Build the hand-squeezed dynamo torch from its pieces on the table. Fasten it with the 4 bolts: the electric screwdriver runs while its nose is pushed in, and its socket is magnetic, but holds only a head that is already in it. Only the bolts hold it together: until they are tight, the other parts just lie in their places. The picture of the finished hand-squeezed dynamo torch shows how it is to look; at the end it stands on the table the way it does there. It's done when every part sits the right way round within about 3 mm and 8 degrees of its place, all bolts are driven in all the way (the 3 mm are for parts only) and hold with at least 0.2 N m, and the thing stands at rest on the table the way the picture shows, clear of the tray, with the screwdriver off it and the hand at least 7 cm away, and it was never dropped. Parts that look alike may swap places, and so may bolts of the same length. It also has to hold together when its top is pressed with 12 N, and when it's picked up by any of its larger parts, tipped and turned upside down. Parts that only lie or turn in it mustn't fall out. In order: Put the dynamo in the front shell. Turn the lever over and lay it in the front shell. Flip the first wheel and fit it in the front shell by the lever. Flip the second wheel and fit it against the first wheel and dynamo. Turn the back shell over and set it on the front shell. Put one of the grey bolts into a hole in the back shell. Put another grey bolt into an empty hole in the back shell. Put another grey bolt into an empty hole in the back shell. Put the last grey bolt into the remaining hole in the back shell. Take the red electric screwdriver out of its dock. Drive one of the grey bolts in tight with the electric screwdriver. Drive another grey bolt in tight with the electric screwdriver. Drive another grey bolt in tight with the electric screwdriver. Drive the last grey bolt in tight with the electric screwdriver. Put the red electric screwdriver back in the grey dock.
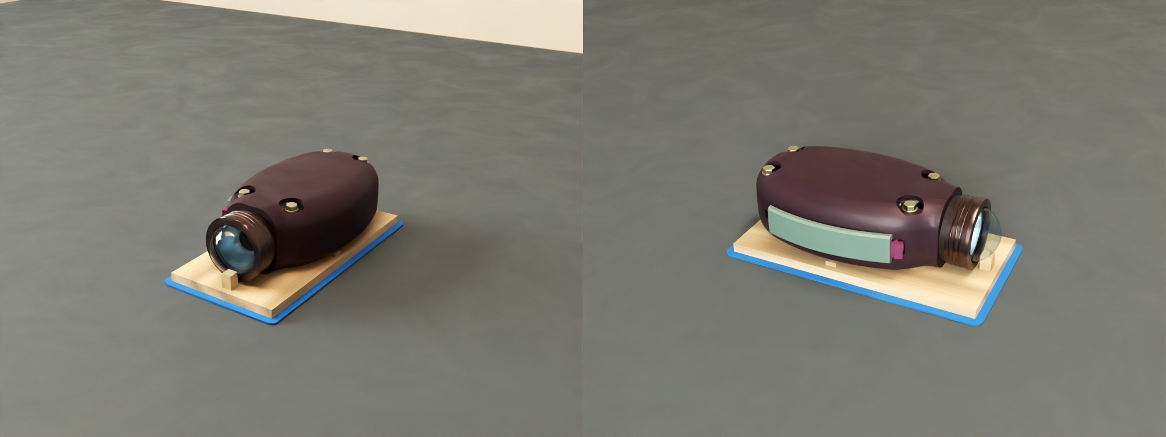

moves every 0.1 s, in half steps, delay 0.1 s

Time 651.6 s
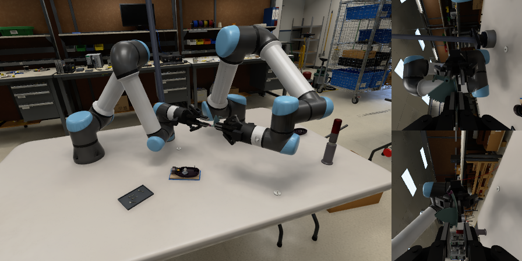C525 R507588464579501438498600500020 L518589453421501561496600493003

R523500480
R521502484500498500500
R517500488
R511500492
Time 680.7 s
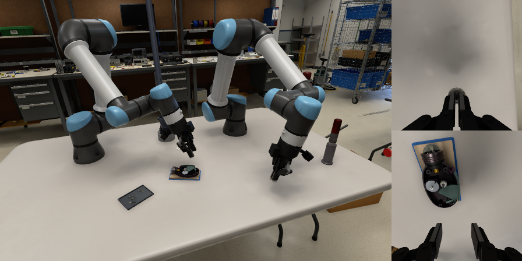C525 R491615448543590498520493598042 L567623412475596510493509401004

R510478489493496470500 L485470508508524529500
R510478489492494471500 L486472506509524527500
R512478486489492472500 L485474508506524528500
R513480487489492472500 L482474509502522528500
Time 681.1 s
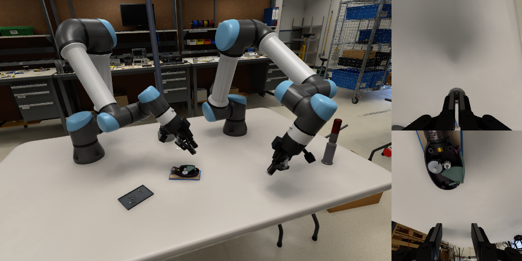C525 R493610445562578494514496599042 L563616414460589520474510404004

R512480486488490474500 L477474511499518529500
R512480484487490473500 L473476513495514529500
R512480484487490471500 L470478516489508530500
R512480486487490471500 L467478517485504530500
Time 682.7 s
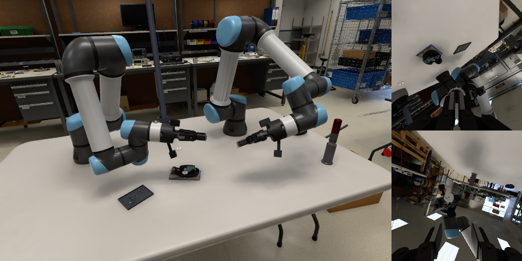C525 R503590433600510500497531595042 L535595429405530499482440422004

R524490492493494483500 L467478517482502531500
R528494494496496489500 L472478515483502530500
R526496497 L475480514484502528500
R522496500499498497500 L479482512487502522500
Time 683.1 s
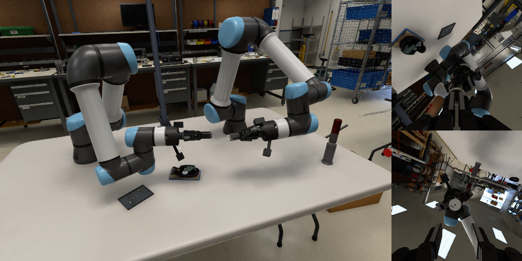C525 R508588432600502503497535594042 L529590432400509497496428431004

R516500499499500497500 L485488508492502516500
R510502498 L490494506495502511500
R504500500 L496498504496500507500
R502500501
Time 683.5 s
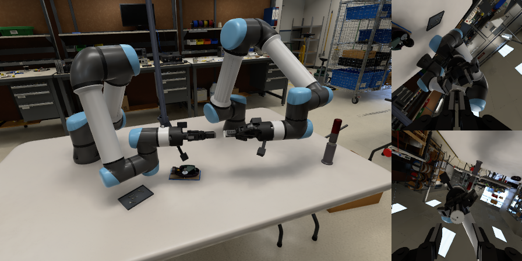C525 R511588432600500503497535594042 L526588433400501497502424435004

L500500500
hold
hold
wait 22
R504500500
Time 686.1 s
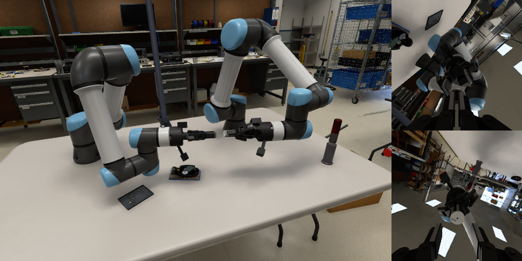C525 R511588432600500503497535594042 L526588433400500497502424435004

R513500502
R523500503
R532500503497498501500
R531500500
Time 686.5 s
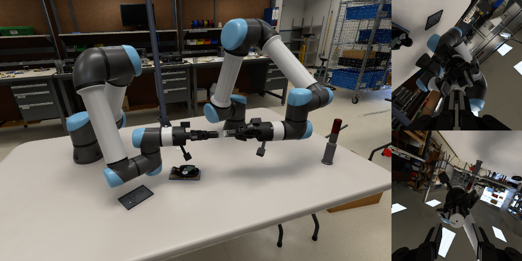C525 R515588432600501504496536593042 L526588433400500497502424435004

R524500501
R515500501
R508500502500500500481
R504500500
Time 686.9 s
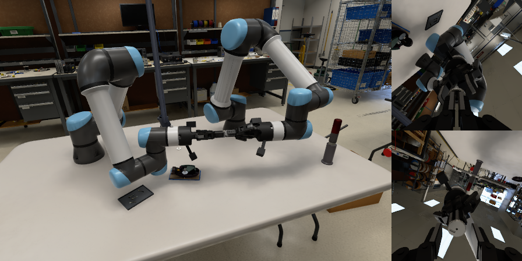C525 R519588433600501504496536593034 L526588433400500497502424435004

hold
hold
R500500500500500500490
R500500500500500500490
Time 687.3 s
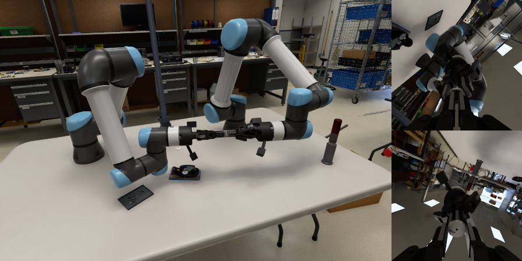C525 R519588433600501504496536593026 L527588433400500497502424435004

R500500500500500500490
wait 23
L500500500500500500514
L500500500500500500512
hold
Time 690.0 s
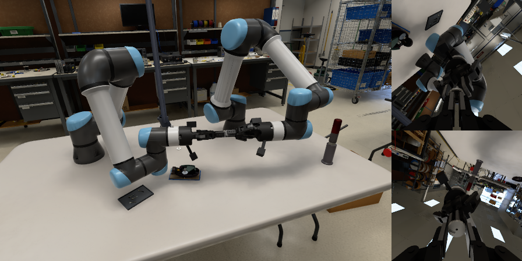C525 R519588433600501504496536593026 L526588433400500497502424435017

hold
hold
L504500500
L511500501
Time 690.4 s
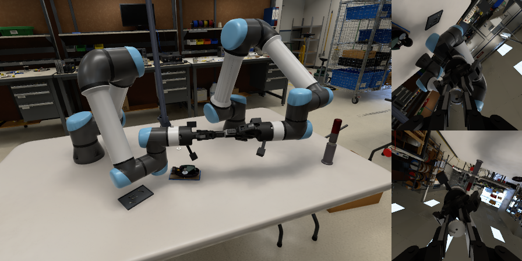C525 R519588433600501504496536593026 L527588433400500497502424435018

L524500501
L535502502500502500500
L538504505499504497500
L535504511496506494500
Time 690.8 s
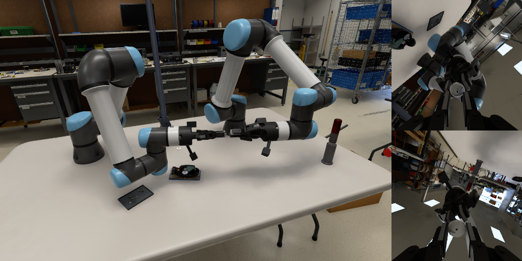C525 R519588433600501504496536593026 L533589434400501498501424435018

L520508519494510490500
L503512526491514487500
R498500499 L480516535487518482500
R494500499 L464518540485520477500
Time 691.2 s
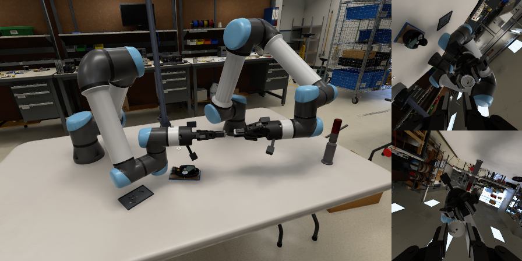C525 R519588433600501504496536593026 L534591440401510507487420441018

R489500499 L458520544483522476500
R485500499 L457522546484524474500
R478502500498500504500 L456522543484524474500
R473504500499500506500 L455522542484524474500
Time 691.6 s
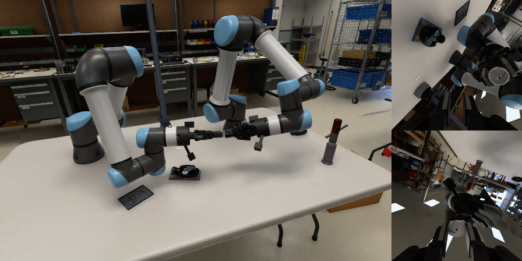C525 R517588432600501504496536593026 L526596448406527519467418453018

R472508502497498510500 L456524543484524474500
R473512505495496515500 L456524543484522474500
R477516506493496523500 L456522543483522476500
R479520507491498527500 L457520541483522476500
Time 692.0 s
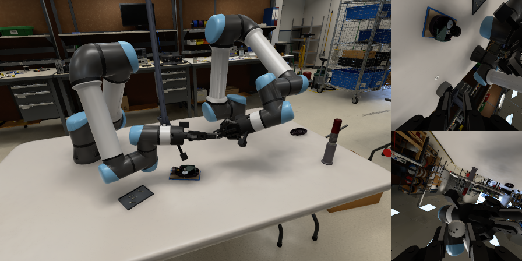C525 R510591433599512506490539591026 L515601458418548532444422473018

R479522510489496530500 L457520541484522474500
R479522510491496531500 L455520545482522473500
R479524510490496533500 L457520546483524476500
R479524510490496533500 L456520543483524476500
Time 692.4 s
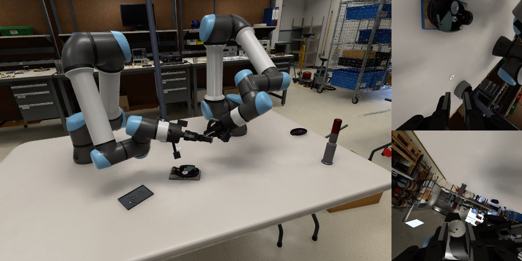C525 R506596435594533508478542588026 L506606468435566538427432494018

R479524507489496535500 L458520539483522476500
R479524507488496534500 L460520540483522476500
R478524509488496532500 L462522541483522476500
R478524509490496533500 L463522544481522475500
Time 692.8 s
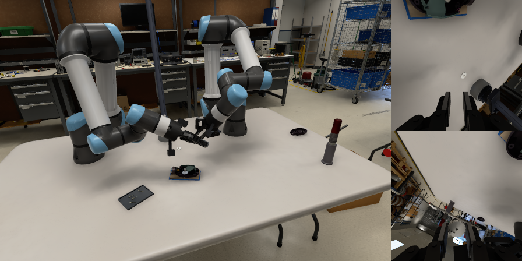C525 R501602437584555507465543583026 L497611477454580538417446515018

R478522509490496533500 L461520543481522475500
R480522508490496533500 L459518542483522476500
R479524507488496532500 L456518543483522476500
R478524509488496532500 L457518541483522476500
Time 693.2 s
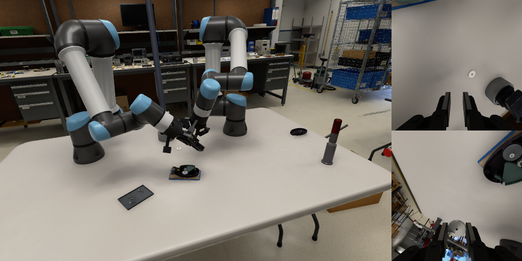C525 R497607439568573505452539579026 L488615486477591533413465535018

R479522507488496532500 L456520543482522478500
R480522508488496532500 L459520542481522479500
R479522507491496531500 L460524540478520485500
R479520507491494531500 L460528536476516490500
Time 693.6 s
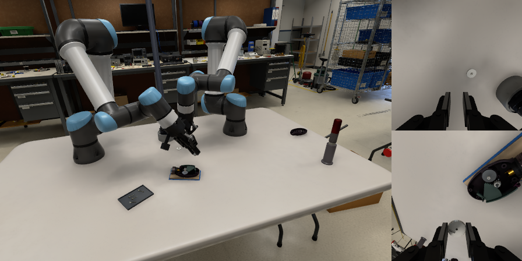C525 R493612441552585502443534575026 L480619494495597524416483551018

R479520510491492531500 L461534534474512494500
R479518510492490530500 L464536531475510497500
R480518508493488528500 L474534525478508500500
R483516507496484527500 L480532517484506501500
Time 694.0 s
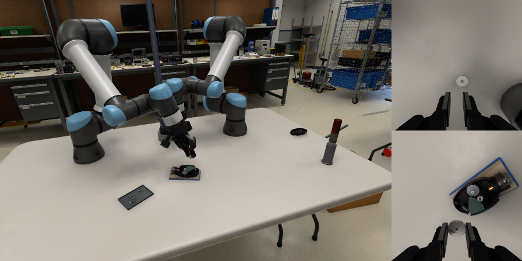C525 R488616443530596499430523567026 L472627501501600504421499561018

R483516507497482528500 L489524508490502502500
R483516507498482526500 L496516504
R486516506499484524500 L499508502
R486518506500484522500
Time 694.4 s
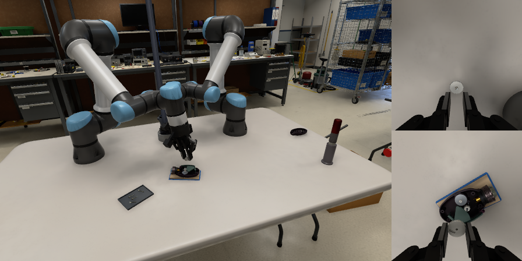C525 R485620444511599500418509557026 L470631503501600499421501561018

R489520504500486518500
R492522503500490513500 L500500500
R496520503
R499518502498498504500
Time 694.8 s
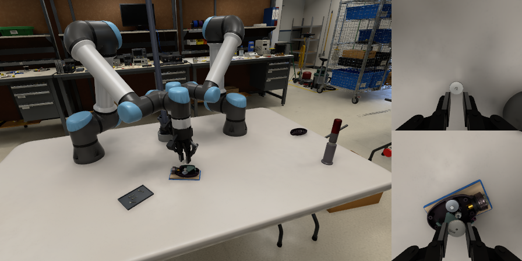C525 R483625445501600501414500551026 L470631503500600499421501561018

R499514502499498502500
R500510500
R500504500
hold
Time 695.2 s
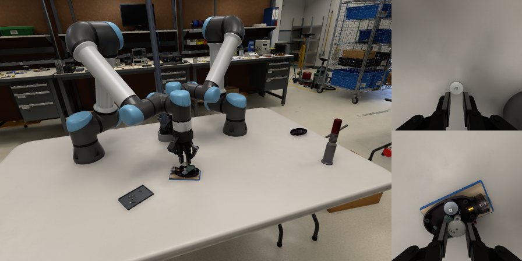C525 R483627445500600500413500550026 L470631503500600500421501561018

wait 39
R498504499
R498508499497498501500
R498510499
R500508500
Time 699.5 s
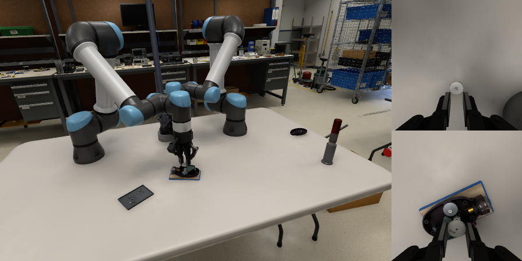C525 R482628445499600499413500549026 L470631503500600500421501561018

R500506500
R500504500
R500502500
R500502500
